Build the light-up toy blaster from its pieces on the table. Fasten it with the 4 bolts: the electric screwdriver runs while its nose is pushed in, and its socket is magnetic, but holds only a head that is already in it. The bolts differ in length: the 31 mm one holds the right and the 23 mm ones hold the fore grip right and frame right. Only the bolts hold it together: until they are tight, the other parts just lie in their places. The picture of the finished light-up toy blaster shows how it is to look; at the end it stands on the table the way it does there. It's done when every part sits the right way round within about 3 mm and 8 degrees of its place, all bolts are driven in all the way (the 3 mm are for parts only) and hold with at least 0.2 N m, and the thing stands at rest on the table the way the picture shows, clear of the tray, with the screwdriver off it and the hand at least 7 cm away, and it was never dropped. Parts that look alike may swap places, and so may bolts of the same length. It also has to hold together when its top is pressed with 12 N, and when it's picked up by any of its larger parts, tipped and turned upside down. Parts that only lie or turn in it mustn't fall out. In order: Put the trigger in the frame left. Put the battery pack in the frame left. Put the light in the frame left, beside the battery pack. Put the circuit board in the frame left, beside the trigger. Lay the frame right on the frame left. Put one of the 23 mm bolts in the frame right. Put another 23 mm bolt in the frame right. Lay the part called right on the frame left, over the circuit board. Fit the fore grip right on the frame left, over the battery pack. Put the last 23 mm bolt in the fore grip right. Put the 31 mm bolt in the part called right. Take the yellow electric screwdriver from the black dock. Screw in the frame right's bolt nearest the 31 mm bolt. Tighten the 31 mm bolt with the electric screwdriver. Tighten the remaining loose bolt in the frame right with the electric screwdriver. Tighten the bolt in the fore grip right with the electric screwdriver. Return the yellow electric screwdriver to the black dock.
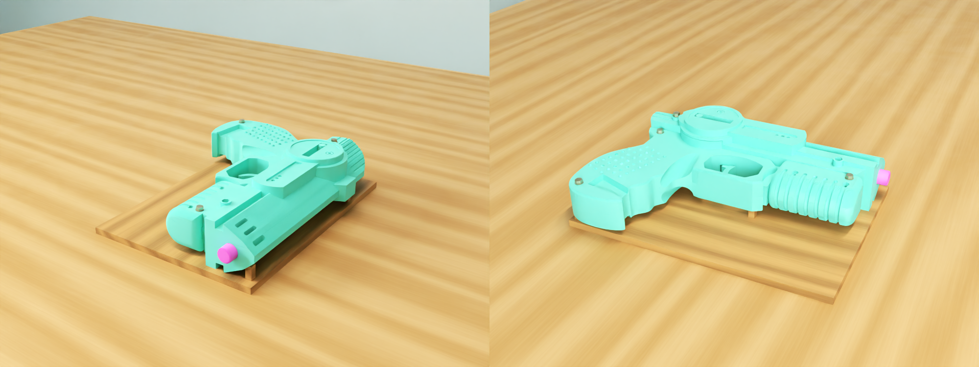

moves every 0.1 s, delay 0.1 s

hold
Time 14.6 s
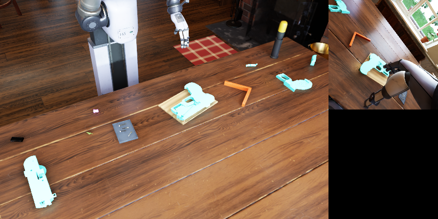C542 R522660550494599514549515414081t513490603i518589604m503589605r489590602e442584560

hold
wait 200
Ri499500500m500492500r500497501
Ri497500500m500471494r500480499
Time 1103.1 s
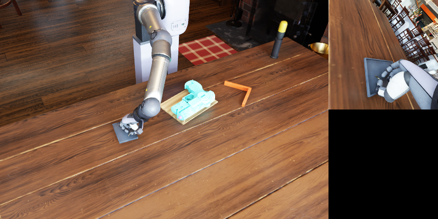C542 R466721462499600502411498545003t515528591i515551591m505537562r492534555e500645520

R496500503t500500501
R495500503
R495500503i500501501
hold
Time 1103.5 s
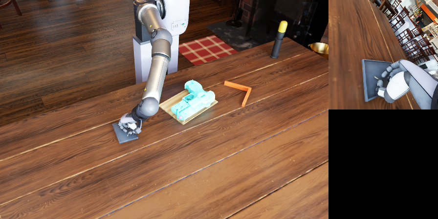C542 R465721463499600502411498545003t515527590i515550591m505537562r492534555e500644520

hold
Rt500501500
hold
hold
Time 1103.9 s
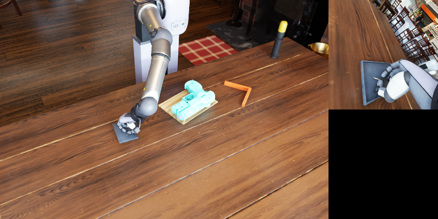C542 R464721463499600502411498545003t515528591i515550591m505537562r492534555e500643520

hold
hold
Ri499502501
R500501501
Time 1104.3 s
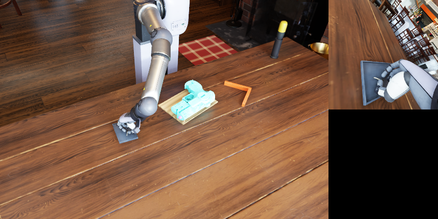C542 R464721463499600502411498545003t515528590i515550591m505537562r492534555e500643520

hold
R500502502
Rt500499500
R500499501i499502502
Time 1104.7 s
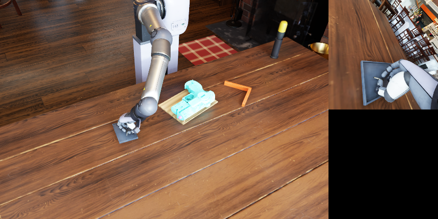C542 R464721463499600501410498545002t515529590i515550591m505537562r492534555e500644520

R500499501
hold
hold
hold
Ri499502501
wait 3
R500500502t500501500i500499500
Rt501504498i501496498m500500498r500500498
Rt501505498i501495498m500500497
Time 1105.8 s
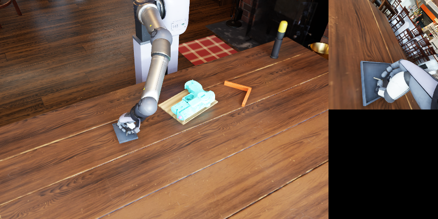C542 R463721463499600502411498545003t514528590i515550592m505537562r492534555e500643520

Rr500500497
Rm500500497
Rt500502500r500500498
R500499501t500503499i500498499m500500497r500500498
